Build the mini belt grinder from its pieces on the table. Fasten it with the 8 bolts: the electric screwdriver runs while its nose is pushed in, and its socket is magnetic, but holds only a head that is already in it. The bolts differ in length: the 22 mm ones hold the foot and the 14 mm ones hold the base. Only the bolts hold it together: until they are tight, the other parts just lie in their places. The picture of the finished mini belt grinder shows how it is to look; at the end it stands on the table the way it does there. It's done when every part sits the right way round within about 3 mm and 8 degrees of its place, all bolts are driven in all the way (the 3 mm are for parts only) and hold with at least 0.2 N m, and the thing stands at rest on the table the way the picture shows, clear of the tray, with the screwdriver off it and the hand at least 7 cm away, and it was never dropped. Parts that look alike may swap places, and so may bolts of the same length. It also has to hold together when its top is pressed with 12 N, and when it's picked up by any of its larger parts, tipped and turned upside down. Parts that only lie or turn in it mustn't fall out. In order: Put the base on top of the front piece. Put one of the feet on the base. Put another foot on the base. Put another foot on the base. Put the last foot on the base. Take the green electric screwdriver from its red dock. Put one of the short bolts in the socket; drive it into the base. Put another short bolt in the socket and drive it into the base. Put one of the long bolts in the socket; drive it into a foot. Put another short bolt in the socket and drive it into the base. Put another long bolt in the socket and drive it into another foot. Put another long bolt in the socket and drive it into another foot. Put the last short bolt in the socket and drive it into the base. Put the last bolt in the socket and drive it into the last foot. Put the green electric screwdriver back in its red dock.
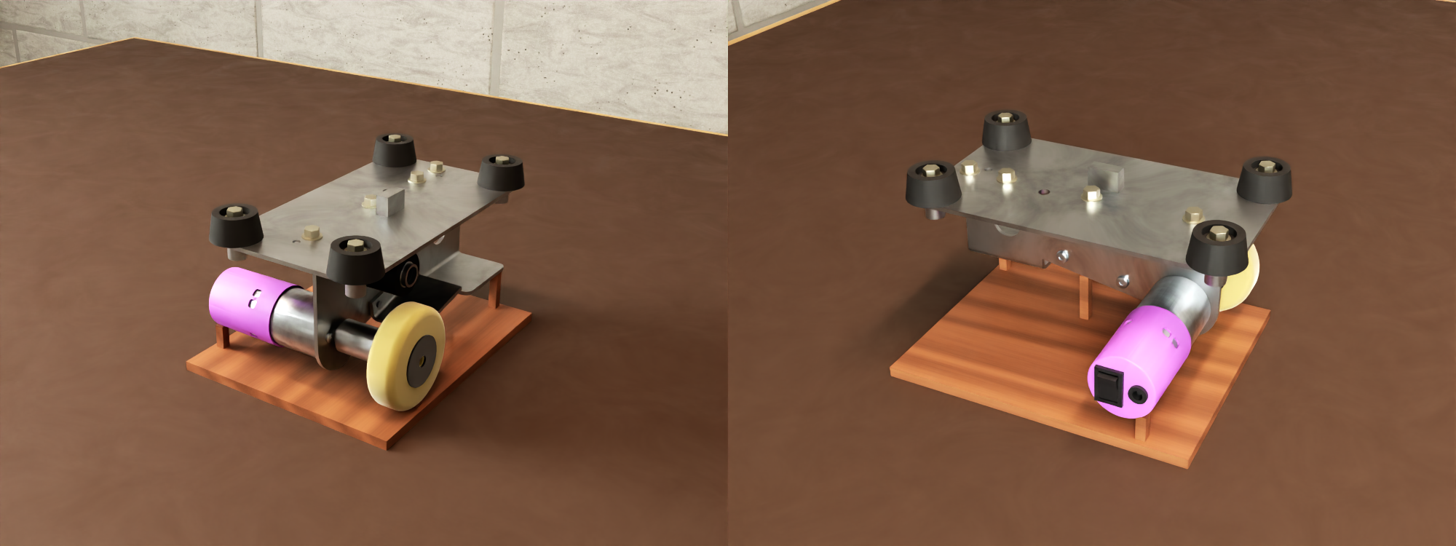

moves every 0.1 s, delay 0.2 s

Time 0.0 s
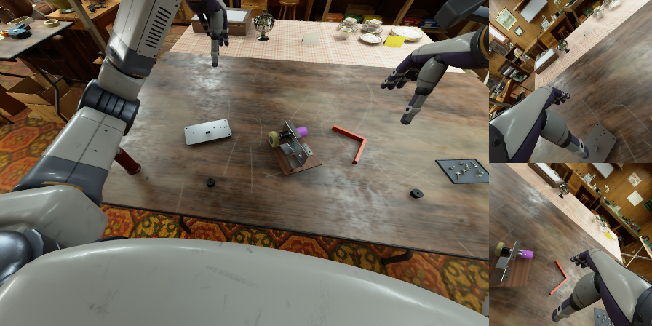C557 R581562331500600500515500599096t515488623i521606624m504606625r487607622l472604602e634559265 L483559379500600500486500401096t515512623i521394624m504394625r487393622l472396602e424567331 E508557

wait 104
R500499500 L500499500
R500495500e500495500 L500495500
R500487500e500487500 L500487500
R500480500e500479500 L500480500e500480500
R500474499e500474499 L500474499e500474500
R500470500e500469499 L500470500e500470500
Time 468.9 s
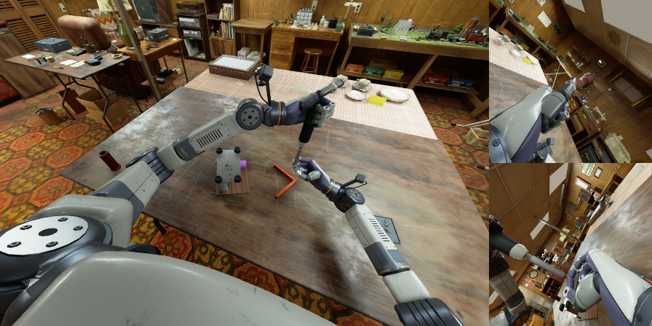C550 R542621350402479500500499600000t519541606i519554608m507545563r490543556l478542551e595624245 L557562340580502440440503420000t565405579i522465563m505467566r488468565l472458573e432599331 E522549

R498493502
R498492501500500500500
R499493500
R499495500
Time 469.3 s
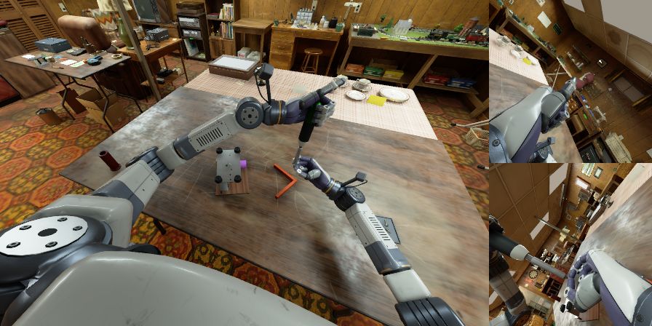C550 R541619351402479500500499600000t517541606i519554608m507545563r490543556l478542551e595624245 L557562340580503440440503420000t565405579i522465563m505467566r488468565l472458573e432599332 E522549

hold
R500498501
R501498501
R501499500t503516490
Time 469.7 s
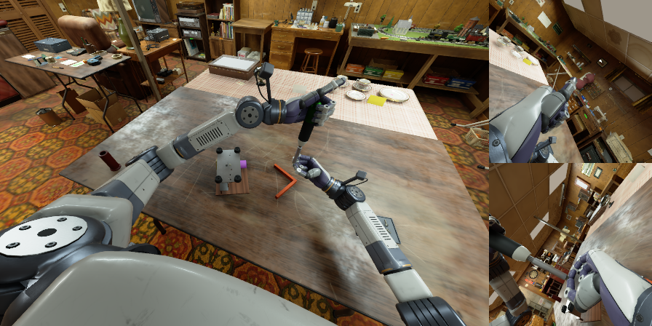C550 R541618351402479500500500600000t517540607i519554608m507545563r490543556l478542551e596624245 L557562340580504440440503420000t565405579i522465563m505467566r488468565l472458573e432598332 E522549

R501499498
R500499498
R499500498
R499501499
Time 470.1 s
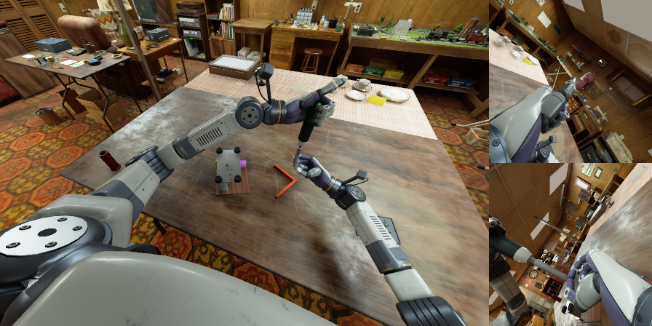C550 R541618351402479500500499600000t517540607i519554607m507545563r490543556l478542551e596624245 L557562340580504440440503420000t565405579i522465563m505467566r488468565l472458573e432599332 E522549

R500502499
R501502499
hold
hold
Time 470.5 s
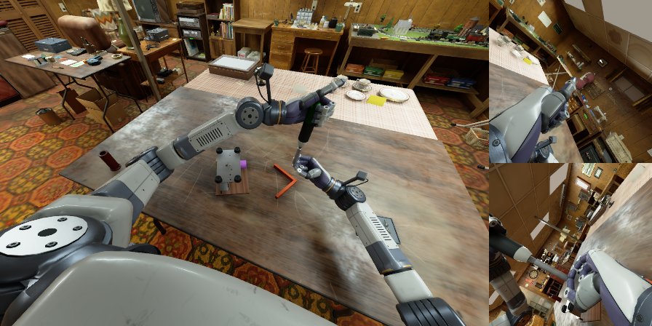C550 R541618351402479500500499600000t517540607i519554607m507545563r490543556l478542551e596624245 L557562340580503440440502420000t565405579i522465563m505467566r488468565l472459573e432599332 E522549

Ri504484487
hold
hold
hold
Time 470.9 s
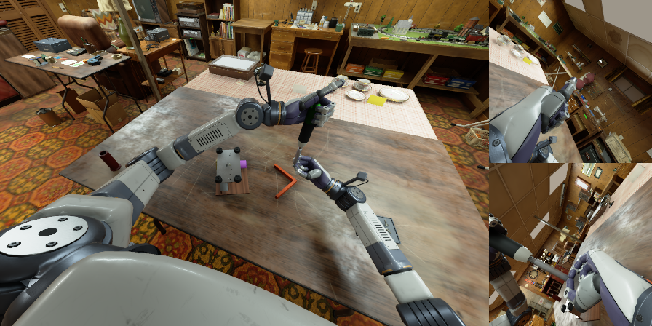C550 R542619350402479500500499600000t517540607i519554607m507545563r490543556l478542551e596624245 L557562340580503440440502420000t565405579i522465563m505467566r488468565l472459573e432599332 E522549

hold
hold
Rt503517489
hold
Ri504484488
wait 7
Rt502512492i502488492
R499501500t501504498i501496498
R499502500t500499500i500501500
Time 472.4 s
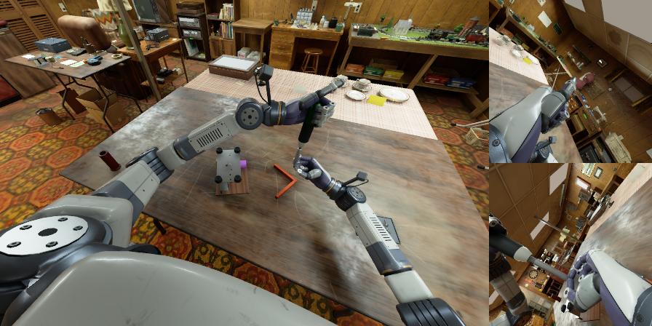C550 R542619350402480500500499600000t517540607i519554607m507545563r490543556l478542551e596624245 L557562340580503440440502420000t565405579i522465563m505467566r488468565l472459573e432599331 E522549

Rt500496500i499504500
R501501499t499494500i499506500m500500501
R503500499t499491499i498508500m500499505r500499502l500499501
R508500500t500494499m500499506r500498506l501498505
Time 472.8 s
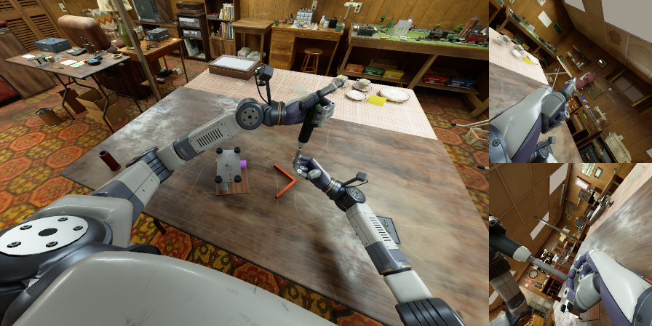C550 R541619350402480500500499600000t518538607i519555607m507545563r490543556l478542551e595624245 L557562340580503440440502420000t565405579i522465563m505467566r488468565l472459573e432599331 E522549

R515501500t500497500m500500507r500498505l500498504
R520502500500500499500m499500506r500497505l501498504
R519501500501498495500m499500505r500498503l500499505
R514499501502495491500m500500502r500499503 L498500500
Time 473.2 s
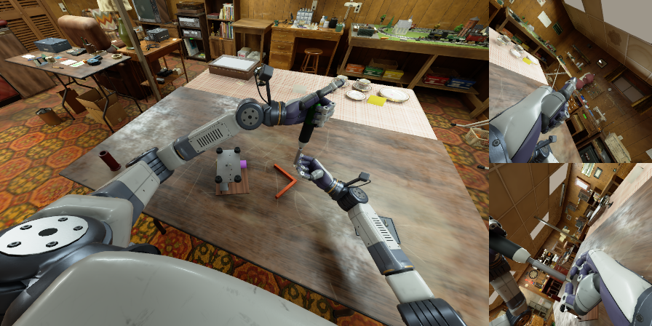C550 R545619350402480500500499600007t517531606i518563607m507544569r490541560l479540554e596624244 L557562340580502440440503420000t565405579i522465563m505467566r488468565l472458573e432599331 E522549

R505498503503493486500m500500502 L491501501
R497497503504492484500i500499500r500500502 L482503502
R493496503504492482500r500501501 L472504504
R492496503504492482500r500501501 L466505504
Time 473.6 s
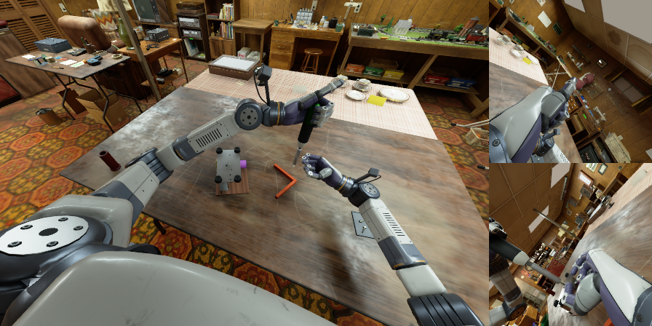C550 R550620351401491494494497600008t517531607i518563607m506543573r490539564l479539559e601619248 L556563340580502440440503420000t565405579i522465563m505467566r488468565l472458573e430599331 E522549

R492496503504491482500r500501501 L464507504
R491496503504491483500 L462508504
R491496502504492483500 L462508505
R491496502504492482500 L462507504
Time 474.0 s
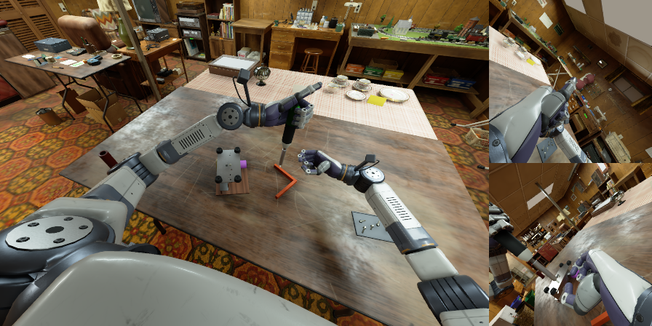C550 R547619352403517483481495598007t517531607i518563607m506543574r490540565l479539559e605611255 L543565342580502440440503420000t565405579i522465563m505467566r488468565l472458573e419601326 E522549

R492496502504492482500 L462506504
R491496502504491483500 L462506504501501501500
R490497502504491483500 L462507504
R490497503504492483500 L463508504501501500500r500497494
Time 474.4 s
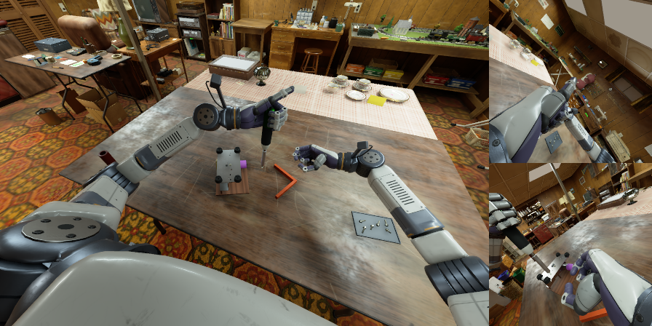C550 R544619352413541473469496595007t517531607i518563607m506543574r490540566l479539559e608604261 L527568344580502440440502420000t565405579i522465563m505467566r488468565l472458573e407602318 E522549

R489498502506492483500e501479517 L463511504e478501478
R487499502508491484500 L464512504
R486500501510491485500 L466512503
R485501501511491486500 L471512503
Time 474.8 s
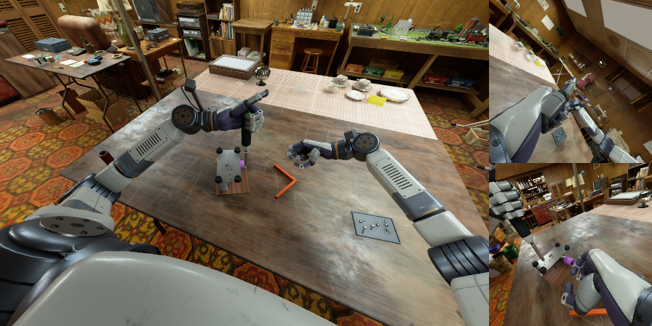C550 R541619353429562467457499590007t517531607i518563607m506543574r490540566l479539559e608596268 L512572346579503439439503421000t565405579i522465563m505467566r489468565l472458573e397603309 E522549

R486502501511492486500 L479514502
R486502501511492486500 L488515502
R486501501512492486500 L495515501
R486501501512491487500 L499512501
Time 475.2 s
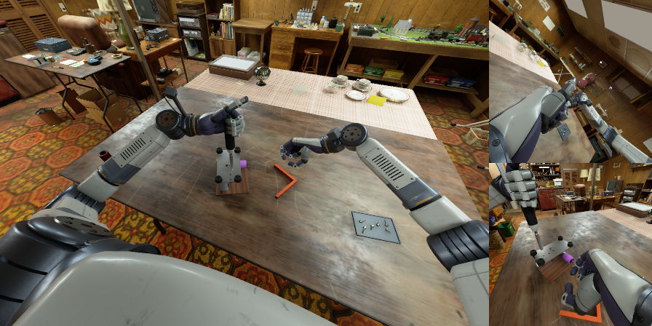C550 R535620354448580470446496584007t517531607i518563607m506543574r490540566l479539559e607591273 L500577347580503439439503421000t565405579i522465563m505467566r489468565l472458573e392604301 E522549

R485501500511491487500
R485501499511492486500 L501502499
R486502499511492486500 L500500499
R486502500511492487500e495488510
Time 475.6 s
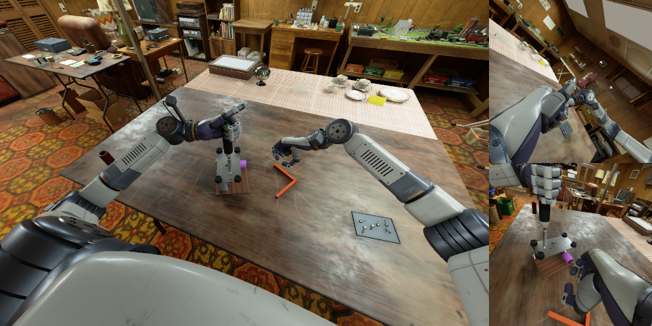C550 R530621354468592479435495576007t517531607i518563607m506543574r490540566l479539559e604587277 L498582348579503439439503421000t565405579i522465563m505467566r489468565l472458573e392606299 E522549

R487502500510493489500 L500499500
R488502500509494490500
R490502499507494491500
R492501500506495493500
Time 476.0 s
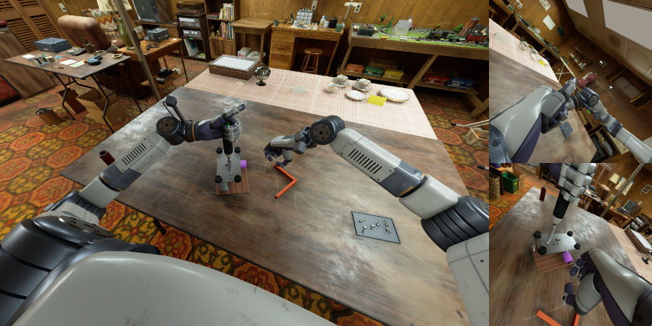C550 R525622355487599491426497567007t517531607i518563607m506543574r490540566l479539559e603583281 L498582347579503439439503421000t565405579i522465563m505467566r489468565l472458573e392606299 E522549

R494501500505497495500
R495501500503498496500
hold
R499500500501499499500
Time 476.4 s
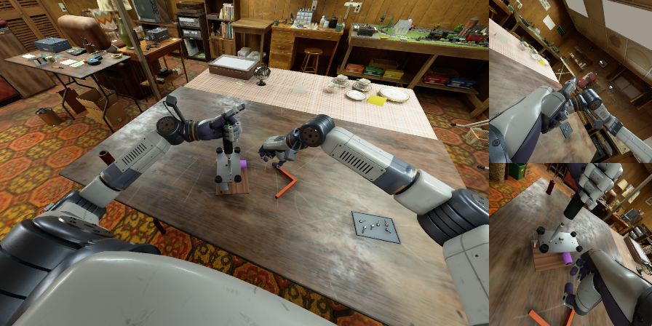C550 R522623355498600499422499562007t517531607i518563607m506543574r490540566l479539559e601581283 L499582347579503439439503421000t565405579i522465563m505467566r489468565l472458573e392606299 E522549

hold
hold
hold
hold
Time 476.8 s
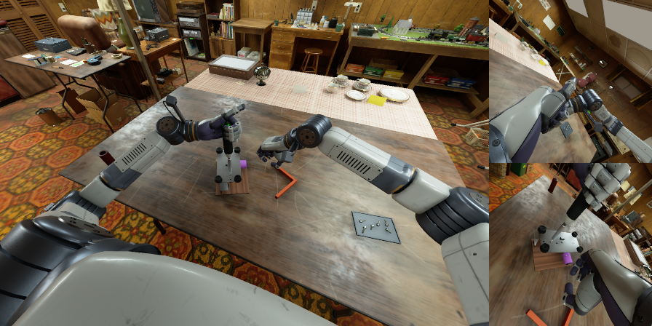C550 R522623355501600501421500561007t517531607i518563607m506543574r490540566l479539559e600580284 L499582347579503439439503421000t565405579i522465563m505467566r489468565l472458573e392606299 E522549

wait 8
L500500499
L499502498
L499502498
L499502499
L500502500
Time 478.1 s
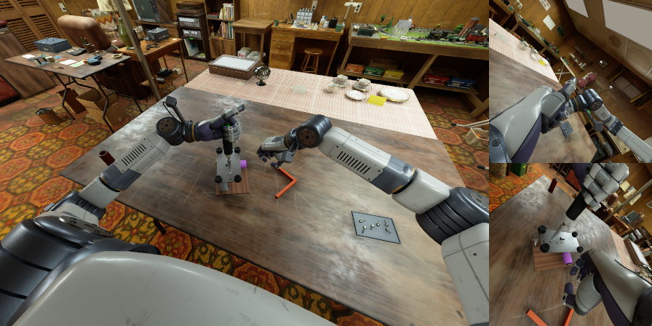C550 R522623355500600501421500561007t517531607i518563607m506543574r490540566l479539559e600580284 L498583347579503439439503421000t565405579i522465563m505467566r489468565l472458573e392606299 E522549

L500502500
L500502500
L500502499
L500503499
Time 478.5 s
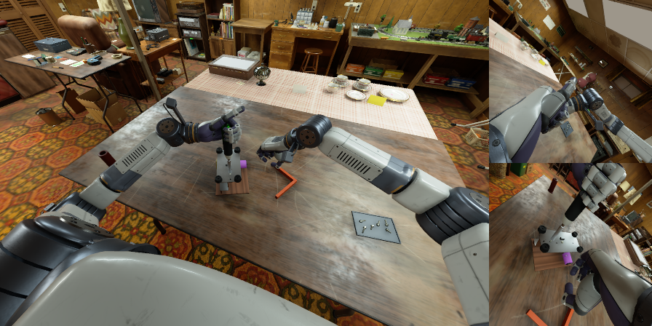C550 R522623355500600501421500561007t517531607i518563607m506543574r490540566l479539559e600580284 L498584347579503439439503421000t565405579i522465563m505467566r489468565l472458573e392607298 E522549

L500503500
L500503500
L500503500
L500503500
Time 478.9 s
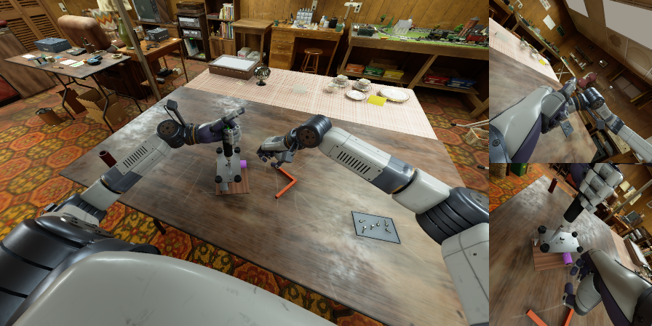C550 R522623355500600501421500561007t517531607i518563607m506543574r490540566l479539559e600580284 L498585347579503439439503421000t565405579i522465563m505467566r489468565l472458573e392607298 E522549

L500503500
L500503499
L500499500
hold
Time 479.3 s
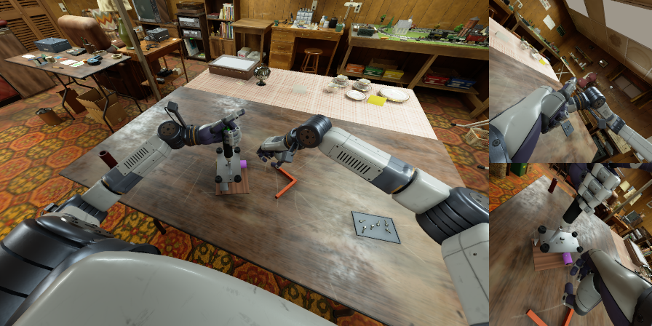C550 R522623355500600501421500561007t517531607i518563607m506543574r490540566l479539559e600580284 L498586347579503439439503421000t565405579i522465563m505467566r489468565l472458573e393608297 E522549

L500499501
hold
hold
hold
